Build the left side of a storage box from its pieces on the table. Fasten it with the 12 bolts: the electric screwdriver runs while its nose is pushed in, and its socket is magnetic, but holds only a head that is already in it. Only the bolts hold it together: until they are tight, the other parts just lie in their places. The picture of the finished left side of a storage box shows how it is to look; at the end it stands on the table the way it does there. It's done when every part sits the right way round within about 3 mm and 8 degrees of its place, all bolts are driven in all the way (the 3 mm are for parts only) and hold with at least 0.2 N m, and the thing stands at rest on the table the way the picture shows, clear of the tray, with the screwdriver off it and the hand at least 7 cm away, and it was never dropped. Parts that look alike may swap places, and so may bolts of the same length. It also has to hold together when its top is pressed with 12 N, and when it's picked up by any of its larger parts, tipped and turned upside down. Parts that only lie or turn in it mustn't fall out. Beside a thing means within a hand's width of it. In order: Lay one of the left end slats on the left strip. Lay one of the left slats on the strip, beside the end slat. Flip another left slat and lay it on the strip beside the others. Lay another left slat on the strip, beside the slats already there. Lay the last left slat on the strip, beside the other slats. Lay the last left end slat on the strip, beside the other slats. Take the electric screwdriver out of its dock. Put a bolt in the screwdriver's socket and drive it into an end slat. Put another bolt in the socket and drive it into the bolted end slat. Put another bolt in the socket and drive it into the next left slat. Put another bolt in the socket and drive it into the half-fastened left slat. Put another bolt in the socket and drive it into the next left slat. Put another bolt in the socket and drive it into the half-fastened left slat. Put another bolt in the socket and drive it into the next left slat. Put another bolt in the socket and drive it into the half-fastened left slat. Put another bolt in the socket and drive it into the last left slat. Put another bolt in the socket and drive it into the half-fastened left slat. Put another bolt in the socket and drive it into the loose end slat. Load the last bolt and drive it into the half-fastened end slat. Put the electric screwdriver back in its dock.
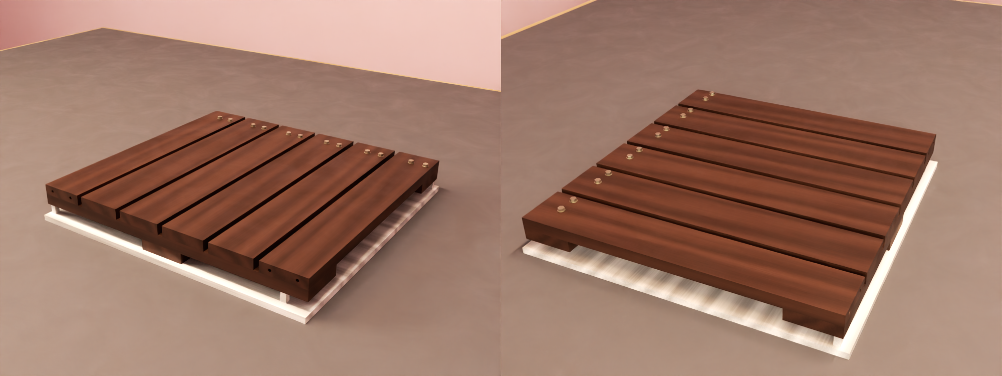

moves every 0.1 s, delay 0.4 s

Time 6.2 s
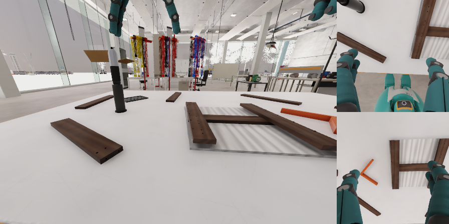C519 R586471305500600500400500508126t500425646i512574647m488574647e633446258 L490471330500600500600500493126t500575645i512426647m488426647e422429303 E504519

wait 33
R500498500 L500498500
R500492499e500492499 L500491499e501502503
R500483499501500500500e499483497 L500482499501500500500
R500475500e499475496 L500475499
R500471499501500500500e498472497 L500471499501500500500e504484499
R499468499e498467495 L500467499e504482498
R500472500e497470496 L500473500e504480496
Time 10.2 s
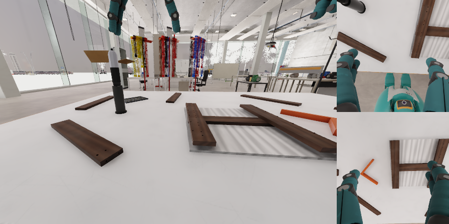C519 R586469305501600500400501508126t500425646i512574647m488574647e633446258 L490469330500600500600500493126t500575645i512426647m488426647e422431303 E504519

R500476500e497474496 L500476501e504479494
R500485500499500500500e497482497 L500486501499500500500
R500496501 L500498501
R500500502499500500500 L500501502499500500500
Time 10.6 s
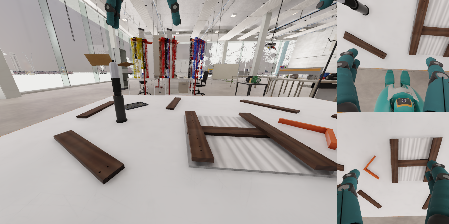C520 R584469304500600502400500507126t500425646i512574647m488574647e630447256 L487469328500600502600500493126t500575645i512426647m488426647e422436301 E504519

hold
R500500500
hold
hold
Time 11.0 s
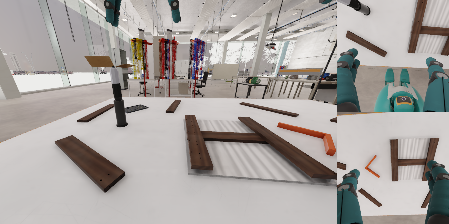C520 R588468303500600500400500508126t500425646i512574647m488574647e632443253 L491468327500600500600500493126t500575645i512426647m488426647e427435298 E504519

L500500500
E499501
E491506
E483511
E482511
hold
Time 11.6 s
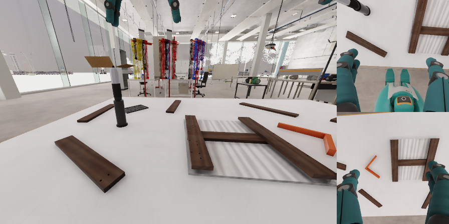C520 R588468303500600500400500508126t500425646i512574647m488574647e632443253 L491468328500600500600500493126t500575645i512426647m488426647e427435298 E504519

hold
hold
hold
hold
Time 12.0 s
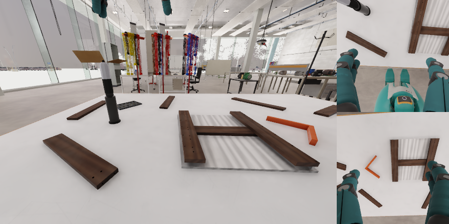C521 R575465305500600500400500503126t500425646i512574647m488574647e622440258 L477465325500600500600500498126t500575645i512426647m488426647e415432292 E501522

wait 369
B500502500
B501506500
B501511500
B502516500
B503521501
B503526501
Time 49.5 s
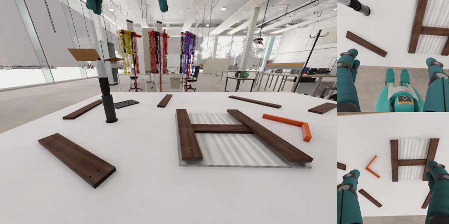C522 R573465307500600500400500501126t500425646i512574647m488574647e621440260 L475465324500600500600500500126t500575645i512426647m488426647e413432291 E500522

B503529500
B503532500
B504534501
B504536501
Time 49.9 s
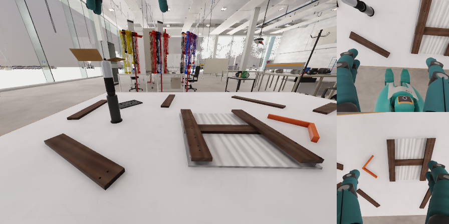C522 R577472311500600500400500501126t500425646i512574647m488574647e625447265 L479472329500600500600500500126t500575645i512426647m488426647e417439295 E500522

R500500501 B504536500
B504536500
B505535501
B504534501
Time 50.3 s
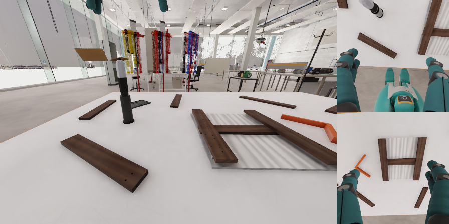C522 R576469309500600500400500501126t500425646i512574647m488574647e623444263 L478469327500600500600500500126t500575645i512426647m488426647e416436293 E500522

B504532500
B503529500
B503525500
B502520501
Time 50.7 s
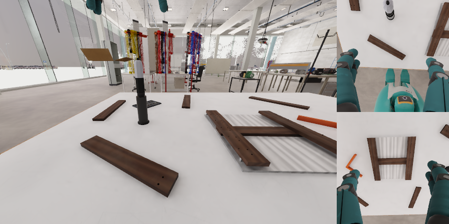C522 R574469310500600500400500501126t500425646i512574647m488574647e622445264 L476470328500600500600500500126t500575645i512426647m488426647e414437295 E500522

B502515501
B501510500
B501505500
hold
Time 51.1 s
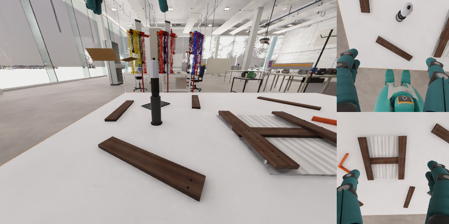C522 R573471310501600500400501501126t500425646i512574647m488574647e621447264 L475471329500600500600500500126t500575645i512426647m488426647e414438295 E500522

hold
hold
hold
hold
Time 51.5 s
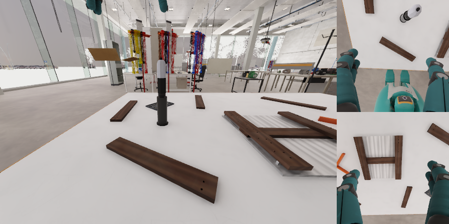C522 R579468311501600500400501500126t500425646i512574647m488574647e627444265 L481469329500600500600500500126t500575645i512426647m488426647e420435294 E500522

hold
hold
hold
hold
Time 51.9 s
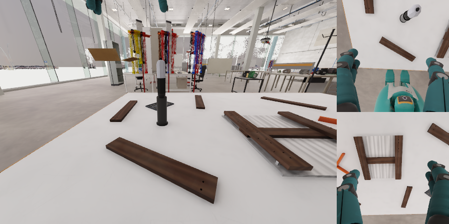C522 R579468311500600500400500500126t500425646i512574647m488574647e627444265 L481469329500600500600500500126t500575645i512426647m488426647e420435294 E500522

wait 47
L498500500
L494501500501500500500
L486502500503500500500e485495492
L476504501504500500500e475489485
L467505501505500500500e468489480
L460505501507500500500
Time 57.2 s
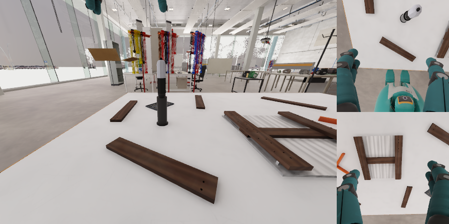C522 R579468311500600500400500500126t500425646i512574647m488574647e627444265 L481469329500600500600500500126t500575645i512426647m488426647e419435294 E500522

L454510501508500500500
L453508502508500500500
L453508502508500500500
L454508503508500500500e465506469
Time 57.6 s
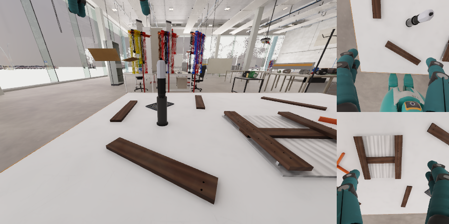C522 R579468311500600500400500500126t500425646i512574647m488574647e627444265 L469471329500600507600500500126t500575645i512426647m488426647e410432289 E500522

L454508503508500500500
L453509503508500500500
L452508504508500500500
L451508504508500500500
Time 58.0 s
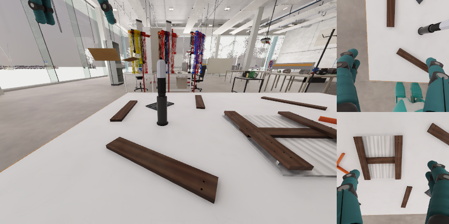C522 R579468311500600500400500500126t500425646i512574647m488574647e627444265 L449474330500598520600500500126t500575645i512426647m488426647e392435278 E500522

L454507503508500501500
L459506502507499501500
L466504501506499500500
L476503501505500500500
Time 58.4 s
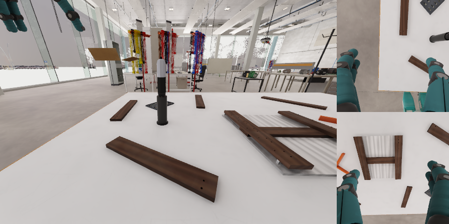C522 R579468308500600500400500501126t500425646i512574647m488574647e627444262 L428478330501595531600499499126t500575645i512426647m488426647e378439261 E500522

L486503501
hold
L499500501
hold
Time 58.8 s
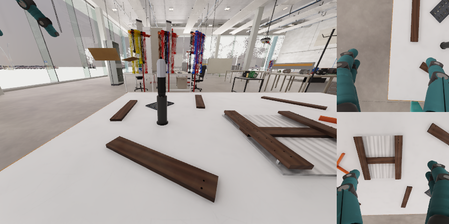C522 R579468308500600500400500501126t500425646i512574647m488574647e627444262 L411480331500591541600500500126t500575645i512426647m488426647e371441248 E500522

L500500500
hold
hold
hold
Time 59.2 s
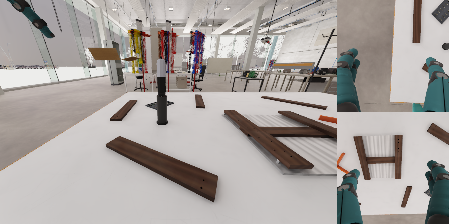C522 R579468308500600500400500501126t500425646i512574647m488574647e627444262 L409480332500591542600500500126t500575645i512426647m488426647e370442245 E500522

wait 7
R497501500500497500500e500497499
R493504501500493500500e498494500
R485508502500485500500t500502501i500498501m500498501e496493503
R475514503500476500500t500508503i500494502m500494502e492496510
R465517504500468500500t500517505i500487504m500487504e488496516
R459521505500462500500t500528506i500479505m500479505e483500523
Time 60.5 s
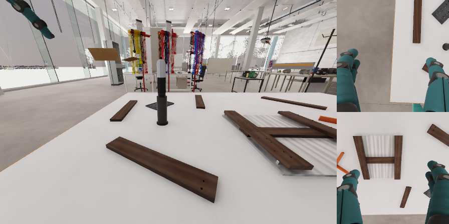C522 R578469308500600500400500498126t500425646i512574647m488574647e626444262 L409480332500591542600500500126t500575645i512426647m488426647e370442245 E500522

R456521506500458500500t500524504i500481504m500481504 Le500502500
R455524505500457500500t500524500i500481502m500481502e476510530
R455523506500458501500t500509499i500492500m500492500
R455519506501458501500t500512497i500490499m500490499
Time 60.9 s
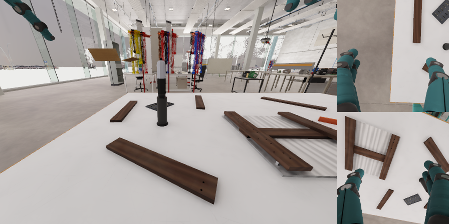C522 R567475313501600500409501459111t500437650i512565650m488565650e624442270 L409481333500591542600500500126t500575645i512426647m488426647e370441247 E500522

R455525505500457500500t500503496i500495497m500495497
R454522505500457500500t500503495i500496496m500496496
R454523505500457500500t500486496i500506495m500506495
R454522505500457501500t500478498i500515497m500515497
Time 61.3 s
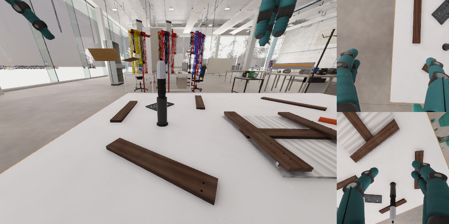C522 R547485315501600500452500412067t500462651i512545652m488545652e613445282 L409481333500591542600500500126t500575645i512426647m488426647e370441246 E500522

R455522506500458501500t500494498i500501498m500501498
R455522506501458500500t500495499i500504499m500504499
R455522505501457500500t500495500i500505500m500505500
R455522504500457501500t500492500i500507500m500507500
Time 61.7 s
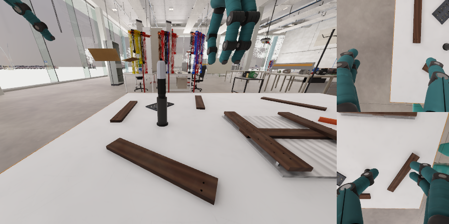C522 R527495318501600500515500401067t500459647i512543648m488543648e598453294 L409481333500591542600500500126t500575645i512426647m488426647e370441246 E500522

R455523504500457501500t500498500i500502500m500502500
R454523505501457501500
R454522506501458500500t500505500i500499500m500499500
R455521506500458500500t500510500i500496500m500496500
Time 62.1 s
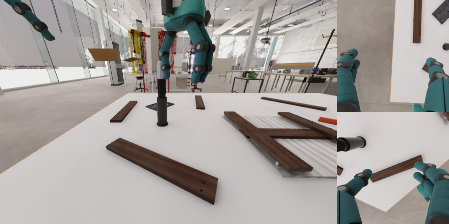C522 R507505320501600500571499430085t500448646i512551647m488551647e580459301 L409481333500591542600500500126t500575645i512426647m488426647e370441246 E500522

R455521506500457501500t500517499i500489500m500489500
R457522506501457501500t500526496i500481499m500481499
R456523506501457501500t500523496i500482499m500482499
R455523507501457501500t500490501i500502500m500502500
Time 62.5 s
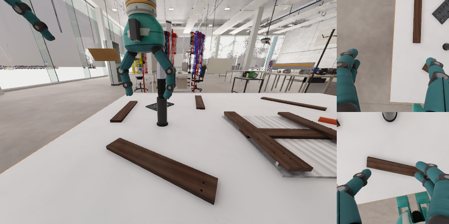C522 R487515322501600500599499486085t500450646i512551647m488551647e561464304 L409481333500591542600500500126t500575645i512426647m488426647e370441246 E500522

R458522506501460501500t500483503i500507501m500507501
R462520505501464501500
R471515505501472500500t500496500i500502500m500502500
R481509503501481500500
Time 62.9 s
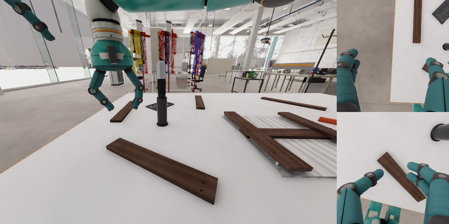C522 R468525325501600499587500549041t500475643i512533646m488534646e541468301 L409481333500591542600500500126t500575645i512426647m488426647e370441246 E500522

R489504502501489501500
hold
hold
R500500501500500500500
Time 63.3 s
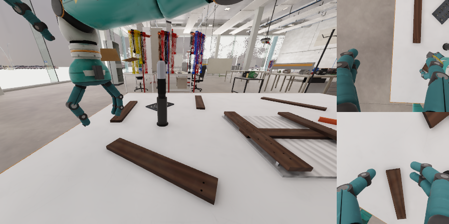C522 R453533327501600500555500584066t500458646i512541647m488541647e520471292 L409481333500591542600500500126t500575645i512426647m488426647e371441246 E500522

hold
hold
hold
hold
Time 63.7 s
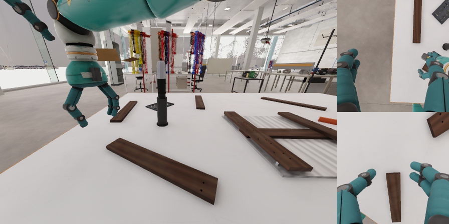C522 R451533327500600500549499587066t500458645i512541647m488541647e516471290 L409481333500591542600500500126t500575645i512426647m488426647e370441246 E500522

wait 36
R503501499
R507501497
R514503494
R521504489
R529506485
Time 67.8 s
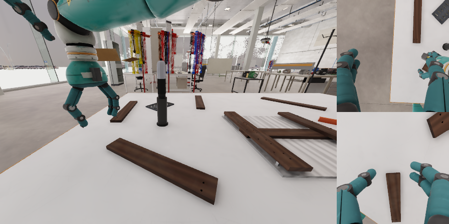C522 R451533327500600500549500587066t500458645i512541647m488541647e516471290 L409481333500591542600500500126t500575645i512426647m488426647e370441246 E500522

R534507482
R536508479
R536508478500500499500i500499500m500499500
R537508478
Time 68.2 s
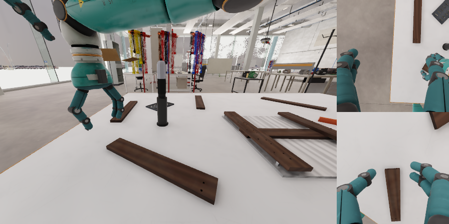C522 R457535324500600501549499587066t500458645i512541647m488541647e526472295 L409481333500591542600500500126t500575645i512426647m488426647e371441246 E500522

R537508478
R537509478
R536509479
R532510482
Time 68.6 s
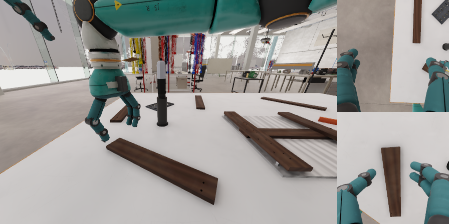C522 R472538316501600502549498587066t500458645i512541647m488541647e545475302 L409481333500591542600500500126t500575645i512426647m488426647e370441246 E500522

R525512486500499499500
R517515491
R510516494
R505514497
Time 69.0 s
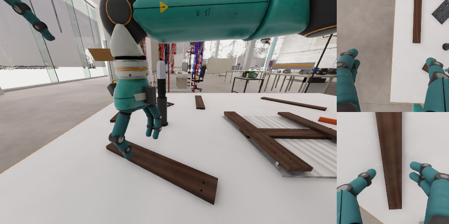C522 R488541306501600502549498587065t500458645i512541647m488541647e563477303 L409481333500591542600500500126t500575645i512426647m488426647e370441246 E500522

R502511498
R500507500
R499504501
hold
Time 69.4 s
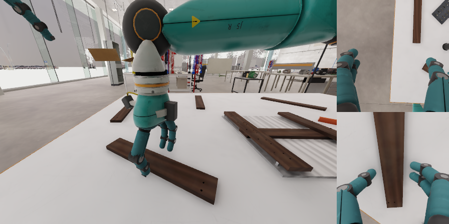C522 R496547302501600502548498588065t500458645i512541647m488541647e570480302 L409481333500591542600500500126t500575645i512426647m488426647e370441246 E500522

hold
hold
Rt500500501
hold
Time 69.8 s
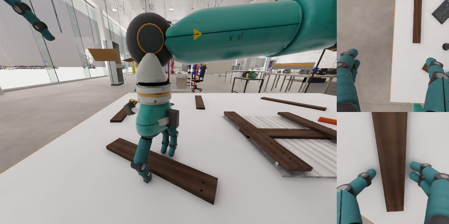C522 R497550301501600501548498588065t500458645i512541647m488541647e570482302 L409481333500591542600500500126t500575645i512426647m488426647e370441246 E500522

Rt500501501
hold
R499504501501501500500
Rt500501500
Rt500504500i500497500m500497500
Rt500508499i500494499m500494499
Rt500510499i500493499m500493499
Rt500513498i500491499m500491499
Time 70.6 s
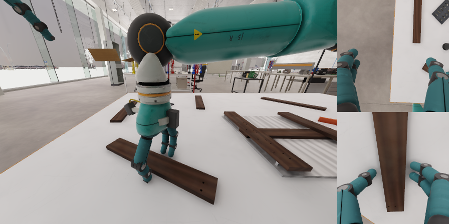C522 R497550301501600501548499588064t500459646i512540647m488540647e571482302 L409481333500591542600500500126t500575645i512426647m488426647e370441246 E500522

R501503502t500520496i500487498m500487498
Rt500521496i500486498m500486498
Rt500522493i500482496m500482496
Rt500515496i500487498m500487498
Rt500521493i500483496m500483496
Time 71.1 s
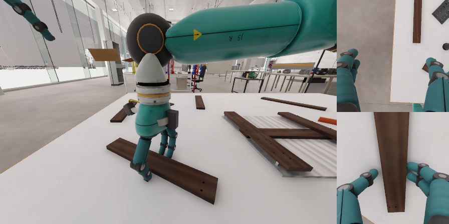C522 R496550301500600501548499588052t500464645i512534646m488534646e571482302 L409481333500591542600500500126t500575645i512426647m488426647e370441246 E500522

Rt500525491i500480495m500480495
Rt500529489i500476493m500476493
Rt500530489
R501500500i500476493m500476493
R501497500
R500491500
R500483501
R500475501
R500469500m500475493
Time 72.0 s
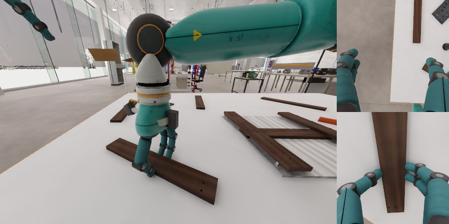C522 R497551301501600501549498587040t500472644i512529646m488529646e570482302 L409481333500591542600500500126t500575645i512426647m488426647e370441246 E500522

R500466500
R500469499
R500475500
R499483500
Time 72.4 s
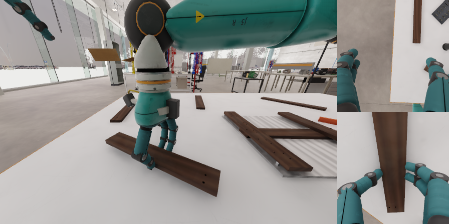C522 R497544302501600502549498587040t500472644i512530646m488530646e571479302 L409481333500591542600500500126t500575645i512426647m488426647e370441246 E500522

R500491500
hold
hold
hold
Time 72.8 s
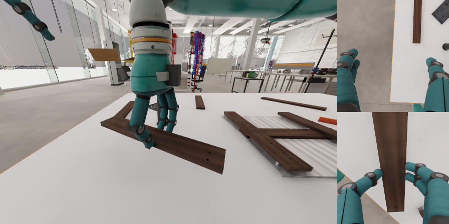C522 R497531301501600502549498587040t500472644i512530646m488530646e571471303 L409481333500591542600500500126t500575645i512426647m488426647e370441246 E500522

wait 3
B503498500
B511492500
B521483501
B529477501
B532476500
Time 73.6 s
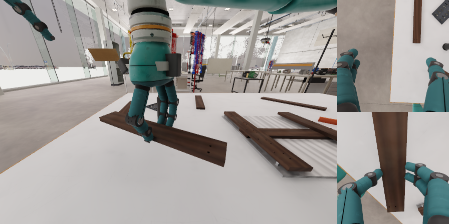C522 R497528301501600502549498587040t500472644i512530646m488530646e571470303 L409481333500591542600500500126t500575645i512426647m488426647e370441246 E500522

B526480500
R498499499 B515488501
hold
hold
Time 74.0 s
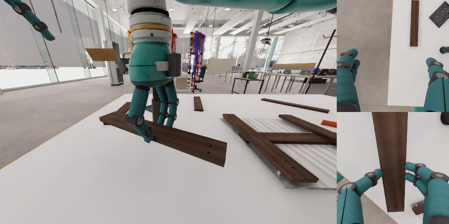C521 R496526304501600502549498587040t500472644i512530646m488530646e571468306 L409479336500591542600500500126t500575645i512426647m488426647e370439250 E500522

hold
hold
Rm500475492
hold
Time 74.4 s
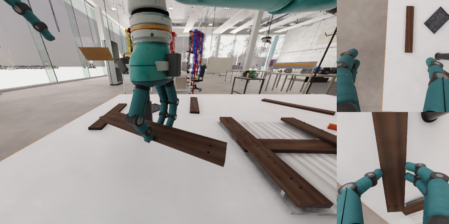C523 R497533299501600501549498587040t500472644i512530646m488530646e572474299 L410485331500591542600500500126t500575645i512426647m488426647e371445244 E500522

hold
hold
hold
hold
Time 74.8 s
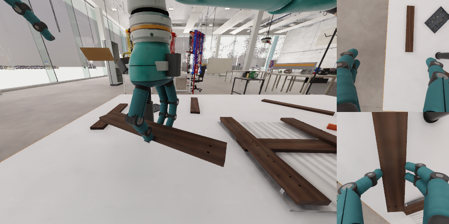C521 R493530299501600502548498588040t500472644i512530646m488530646e567471301 L405482331500591542600500501126t500575645i512426647m488426647e367442243 E500522

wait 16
R500499500
R499495498
R498489495
R496480491
R495471487
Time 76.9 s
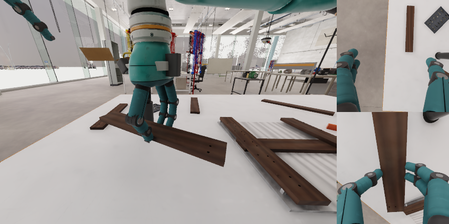C521 R493530299501600502548498588040t500472644i512530646m488530646e567471301 L405482331500591542600500501126t500575645i512426647m488426647e367442244 E500522

R495463483
R496457481
R494456480
R493456479
